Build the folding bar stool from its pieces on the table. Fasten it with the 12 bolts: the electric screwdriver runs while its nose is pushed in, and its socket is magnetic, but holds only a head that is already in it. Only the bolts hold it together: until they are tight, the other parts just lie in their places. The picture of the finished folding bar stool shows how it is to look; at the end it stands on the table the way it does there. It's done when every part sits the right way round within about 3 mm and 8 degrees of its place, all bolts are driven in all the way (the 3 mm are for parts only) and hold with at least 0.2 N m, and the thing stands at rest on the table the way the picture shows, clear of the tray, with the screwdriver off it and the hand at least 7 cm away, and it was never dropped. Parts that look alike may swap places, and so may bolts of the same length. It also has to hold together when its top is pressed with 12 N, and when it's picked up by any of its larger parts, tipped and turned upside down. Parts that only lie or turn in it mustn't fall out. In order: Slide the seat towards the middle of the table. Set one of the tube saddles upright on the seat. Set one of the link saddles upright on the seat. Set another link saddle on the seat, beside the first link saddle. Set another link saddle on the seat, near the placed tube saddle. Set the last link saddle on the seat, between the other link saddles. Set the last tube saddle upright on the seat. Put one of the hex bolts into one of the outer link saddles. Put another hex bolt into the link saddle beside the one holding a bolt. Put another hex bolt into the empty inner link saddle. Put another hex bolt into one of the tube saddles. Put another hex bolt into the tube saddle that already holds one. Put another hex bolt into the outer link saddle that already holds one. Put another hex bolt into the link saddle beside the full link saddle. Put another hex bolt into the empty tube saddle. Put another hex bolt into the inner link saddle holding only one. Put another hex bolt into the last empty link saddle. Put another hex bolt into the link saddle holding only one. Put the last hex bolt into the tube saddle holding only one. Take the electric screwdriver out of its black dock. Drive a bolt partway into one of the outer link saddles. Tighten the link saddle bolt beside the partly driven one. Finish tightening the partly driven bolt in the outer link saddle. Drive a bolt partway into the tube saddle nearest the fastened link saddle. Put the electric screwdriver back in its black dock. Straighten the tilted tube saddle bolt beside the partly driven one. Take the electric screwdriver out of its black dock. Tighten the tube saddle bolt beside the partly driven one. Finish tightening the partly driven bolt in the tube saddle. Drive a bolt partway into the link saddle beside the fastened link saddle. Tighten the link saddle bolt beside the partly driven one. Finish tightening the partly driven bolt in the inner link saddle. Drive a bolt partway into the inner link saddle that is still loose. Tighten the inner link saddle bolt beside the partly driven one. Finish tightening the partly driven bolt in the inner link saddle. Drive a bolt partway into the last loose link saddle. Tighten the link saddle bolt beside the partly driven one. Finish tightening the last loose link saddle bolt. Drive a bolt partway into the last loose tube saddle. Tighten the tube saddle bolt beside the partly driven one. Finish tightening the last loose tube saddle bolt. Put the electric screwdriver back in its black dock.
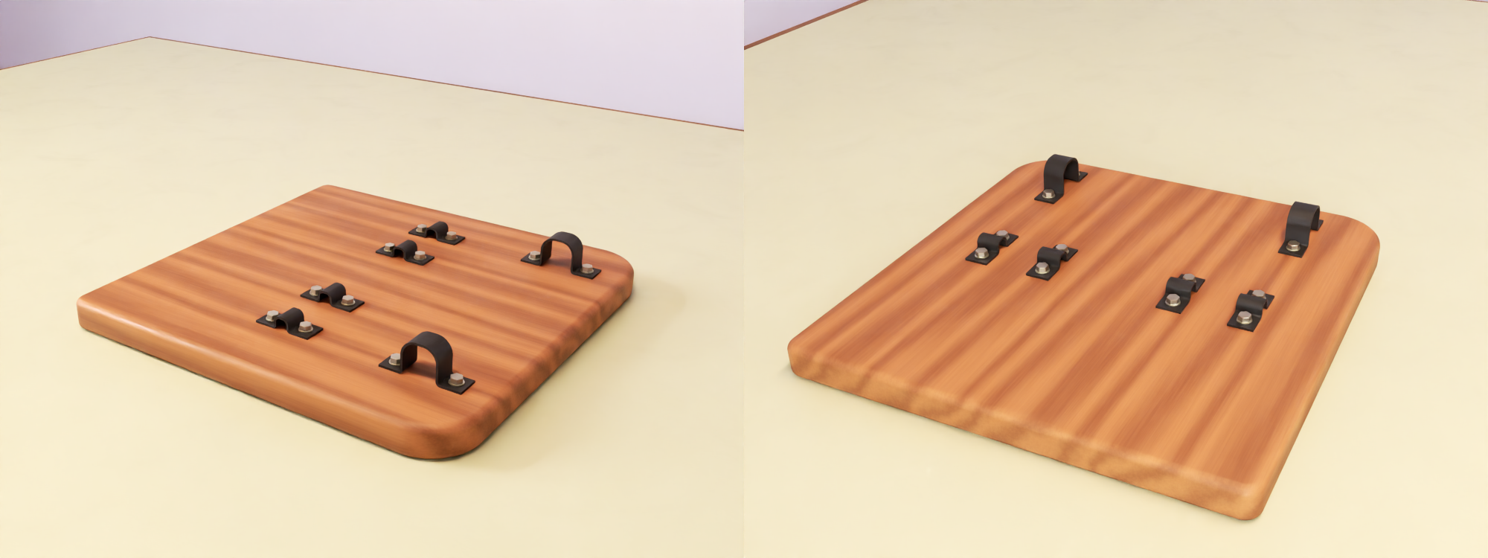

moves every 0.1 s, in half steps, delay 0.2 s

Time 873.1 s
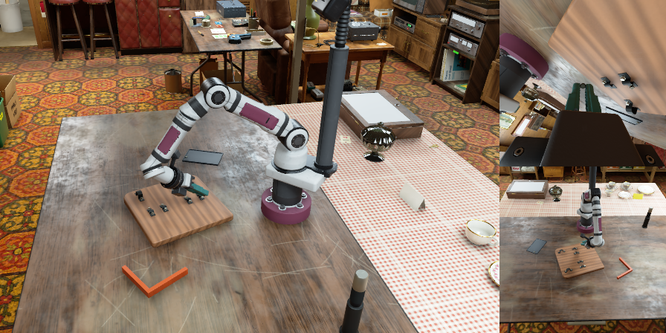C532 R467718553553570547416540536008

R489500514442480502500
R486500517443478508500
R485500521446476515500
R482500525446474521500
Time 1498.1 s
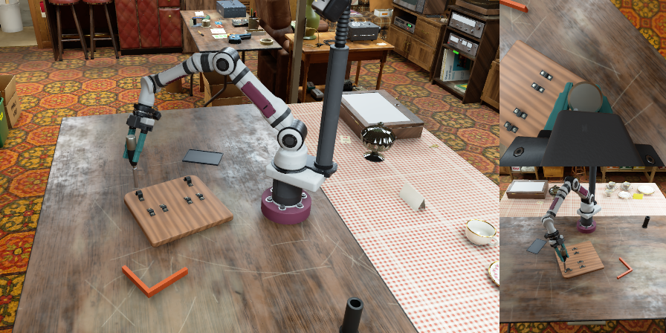C532 R404697565474586457415500552032

R502512502
R502508500
R500504500
R500500500
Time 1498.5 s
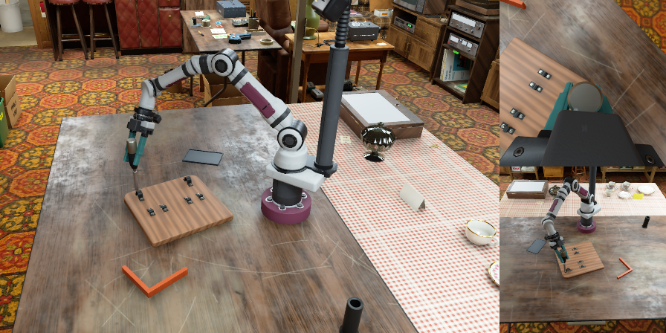C532 R404700565474586457415500552032

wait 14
R500500498
hold
R500498498
hold
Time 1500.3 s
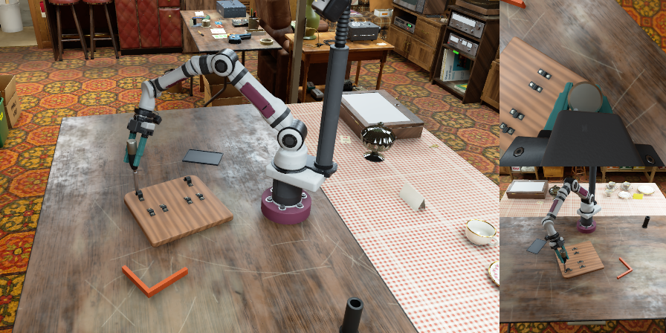C532 R404700565474586457415500552032

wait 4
R500500500
R500504500
R502508500
R502506500
hold
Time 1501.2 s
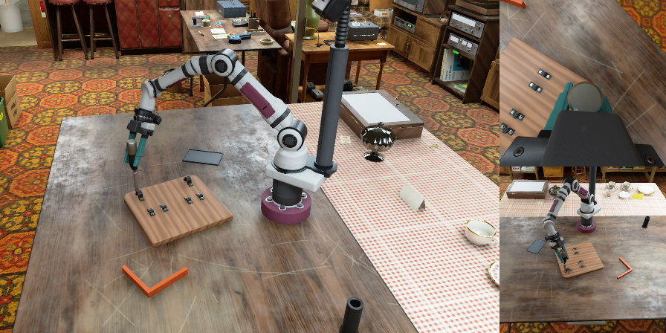C532 R404701565474586457415500552032

hold
hold
hold
hold
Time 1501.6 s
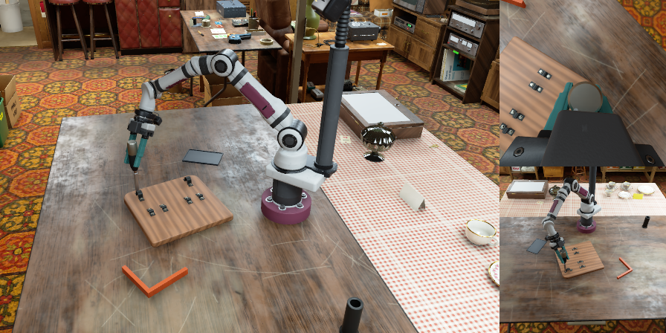C532 R405701565474586457415500552032

hold
hold
hold
hold
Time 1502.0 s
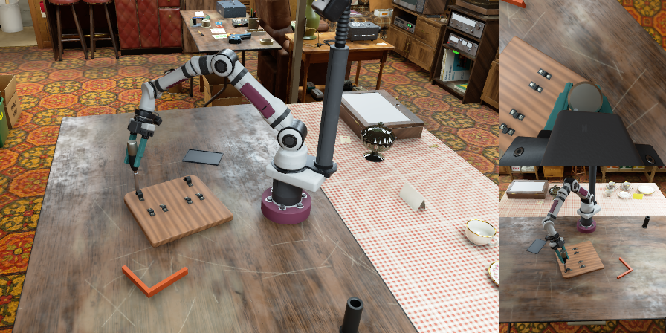C532 R405701565474586457415500552032

hold
hold
hold
R498502502
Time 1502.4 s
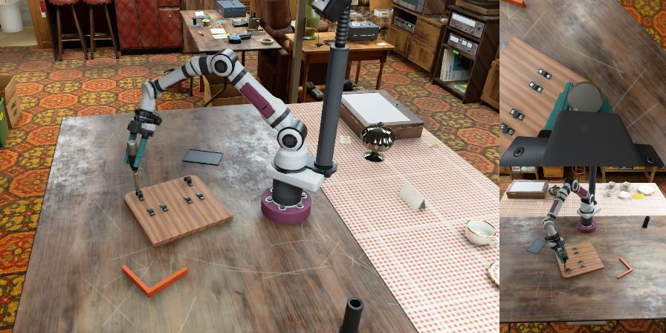C532 R405701565474586457415500552032

hold
hold
hold
hold
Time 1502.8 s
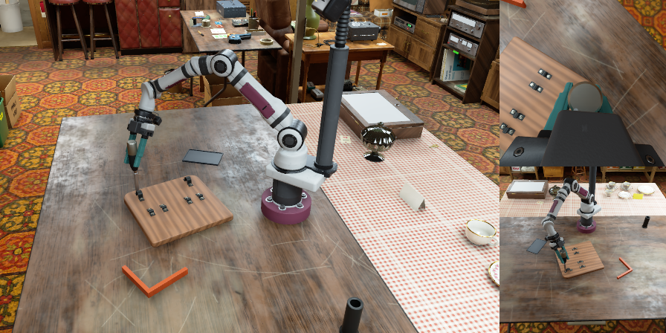C532 R405701565474586457415501552032

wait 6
R496502499
hold
hold
hold
hold
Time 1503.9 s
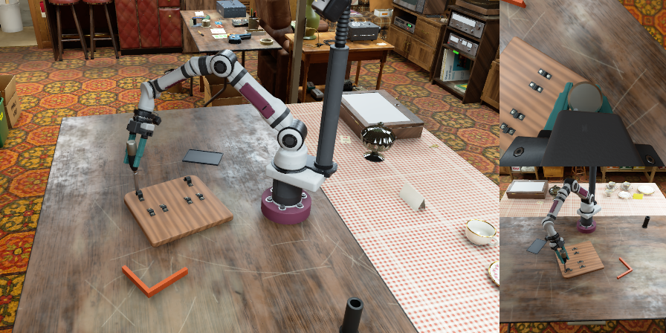C532 R404701565475587457415501552032

hold
hold
hold
hold
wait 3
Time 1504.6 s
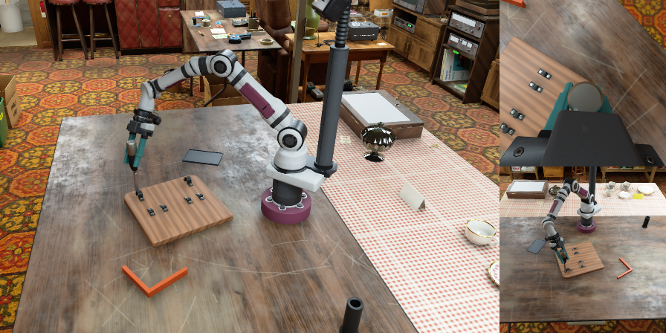C532 R404701565475587457415501552032

hold
hold
R498506500
R498510500
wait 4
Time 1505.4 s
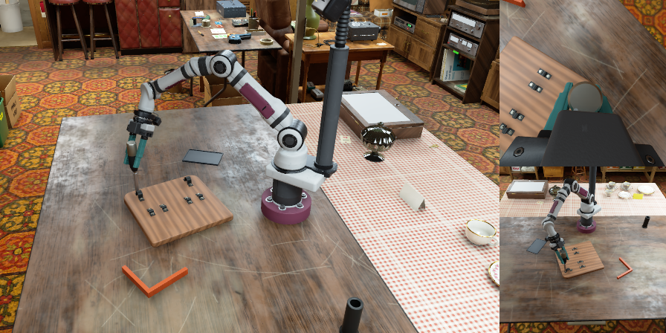C532 R404702565475587457415501552032

hold
hold
hold
hold
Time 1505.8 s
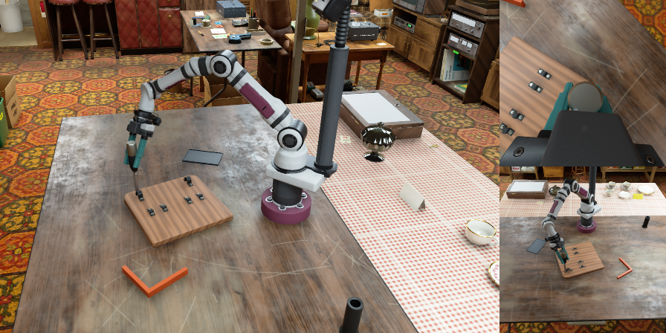C532 R404702565475587457415501552032

hold
hold
hold
hold
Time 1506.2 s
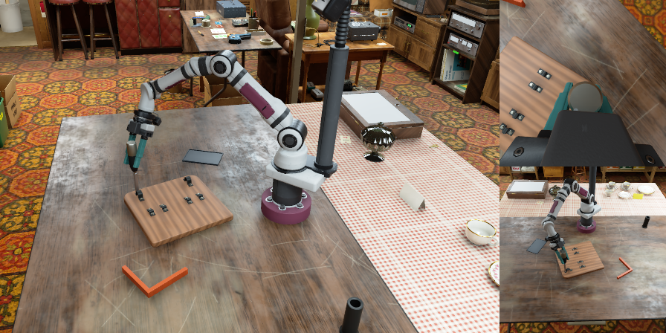C532 R404702565475587457415501552032

hold
hold
hold
hold
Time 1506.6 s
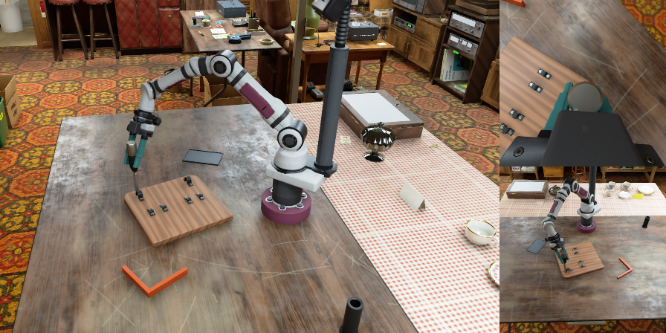C532 R404702565475587457415501552032

hold
hold
hold
hold
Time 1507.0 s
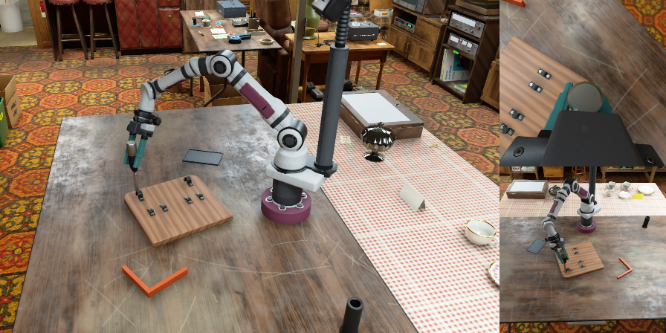C532 R404702565475587457415501552032

hold
hold
hold
hold
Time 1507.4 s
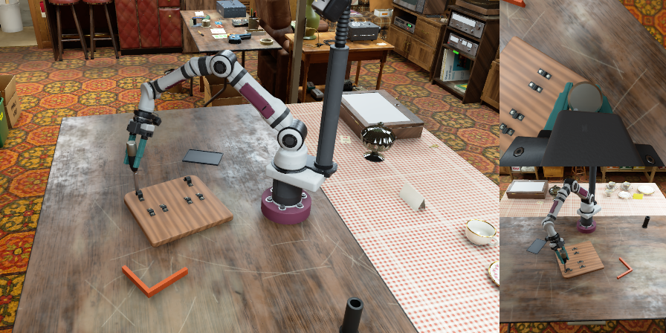C532 R404702565475587457415501552032

hold
hold
hold
hold
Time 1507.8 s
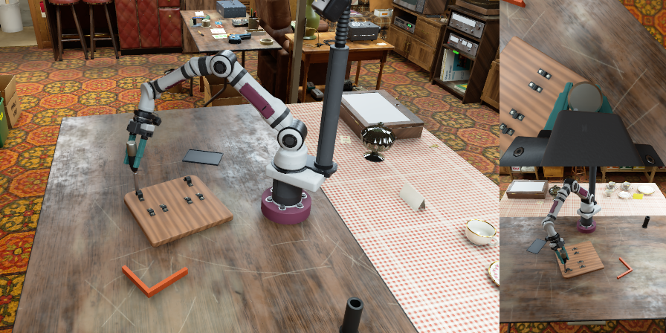C532 R404702565475587457415501552032

hold
hold
hold
hold
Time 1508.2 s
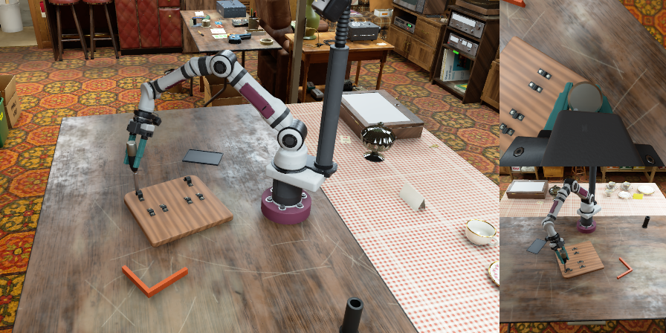C532 R404702565475587457415501552032

hold
hold
hold
hold
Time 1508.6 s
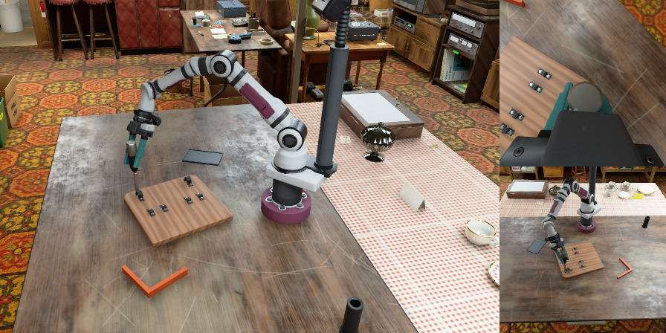C532 R404702565475587457415501552032

hold
hold
hold
hold
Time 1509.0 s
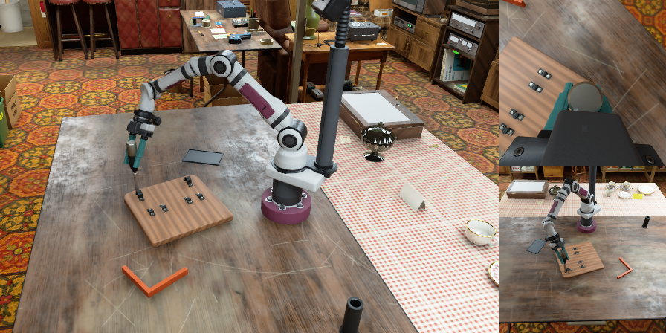C532 R404702565475587457415501552032

hold
hold
hold
hold
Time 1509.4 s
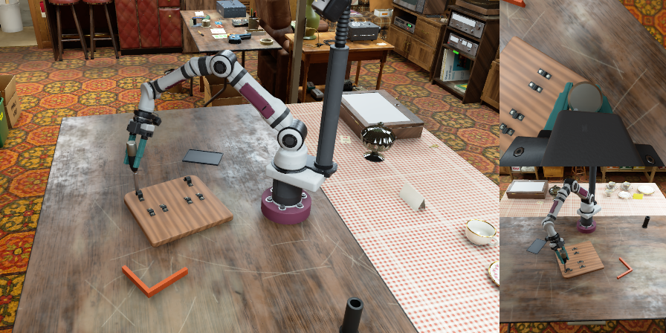C532 R404702565475587457415501552032

R500498500
R500492502
R500490502
R500486500
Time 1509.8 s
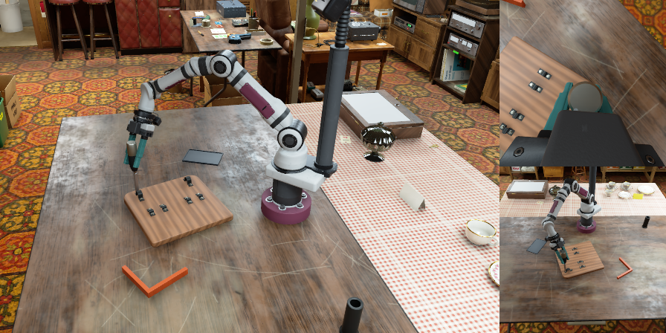C532 R404701565474587457415501552032

R502490500
hold
hold
hold
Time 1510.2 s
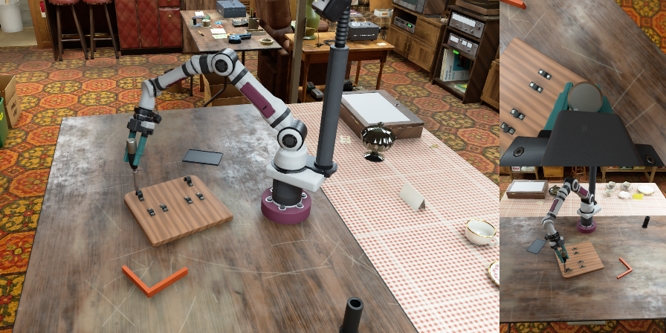C532 R405699565474586457415500552032

hold
hold
hold
hold
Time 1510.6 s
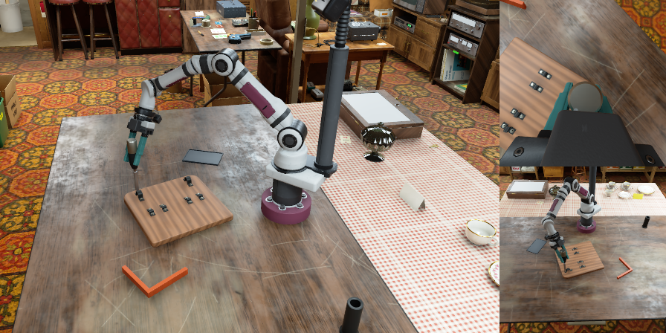C532 R405699565474586457415500552032

hold
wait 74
R500502498
R501506496
R501504496
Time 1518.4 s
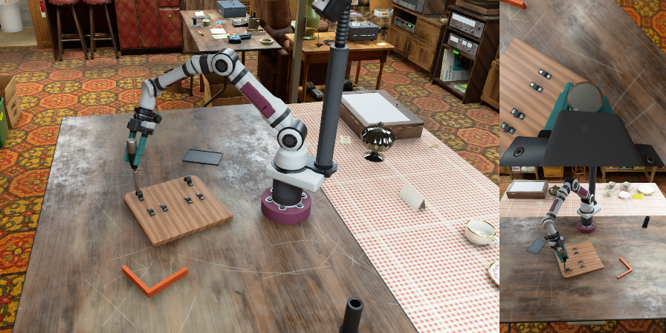C532 R405699565474586457415500552032

hold
hold
hold
hold
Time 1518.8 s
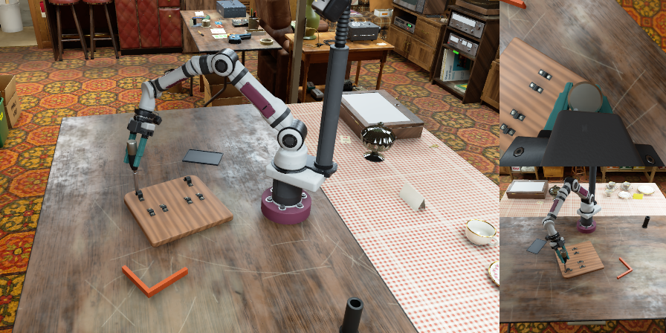C532 R405700564474586457415500552032

hold
hold
hold
hold
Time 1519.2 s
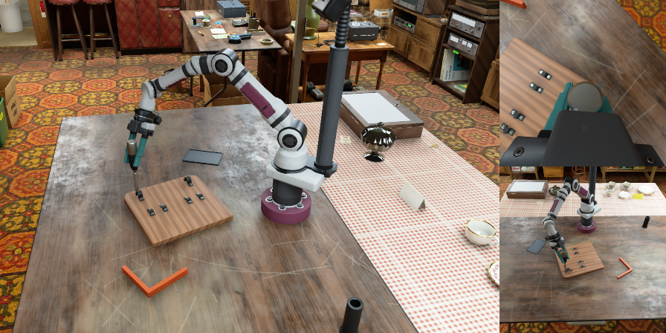C532 R405700564474586457415500552032

hold
hold
R500498502
hold
hold
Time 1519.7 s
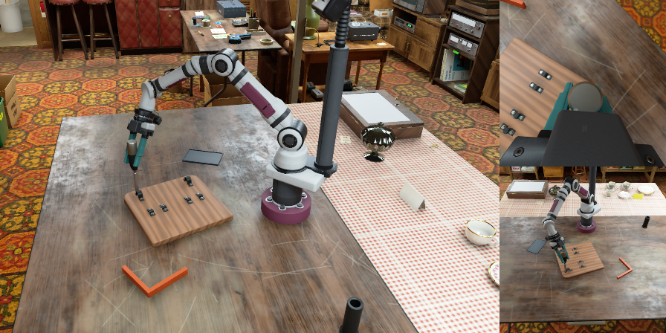C532 R405700564474586457415500552032

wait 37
R500500500
R502504498
R502506498
hold
hold
